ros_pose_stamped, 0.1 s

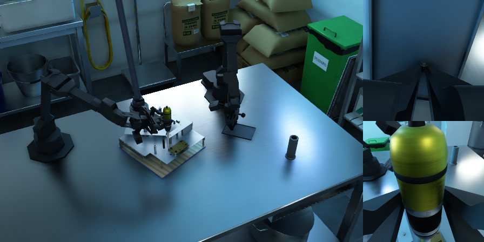R 395 1 244, 2 95 -32, 100 -2 0, 34. L 326 357 15, 0 0 -100, 77 -64 0, 5. Camera 1635 -504 1308, -71 32 -63, 42 91 -1
right_pose: {position: {x: 0.3952, y: 0.0006, z: 0.2439}, orientation: {x: -0.580, y: -0.567, z: -0.417, w: 0.409}}
right_gripper: {position: 0.0340}
left_pose: {position: {x: 0.3262, y: 0.3571, z: 0.0151}, orientation: {x: -0.906, y: -0.423, z: 0.000, w: 0.002}}
left_gripper: {position: 0.0049}

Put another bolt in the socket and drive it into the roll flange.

right_pose: {position: {x: 0.3952, y: 0.0006, z: 0.2440}, orientation: {x: -0.580, y: -0.568, z: -0.416, w: 0.409}}
right_gripper: {position: 0.0293}
left_pose: {position: {x: 0.3261, y: 0.3572, z: 0.0150}, orientation: {x: -0.907, y: -0.422, z: 0.000, w: 0.001}}
left_gripper: {position: 0.0000}
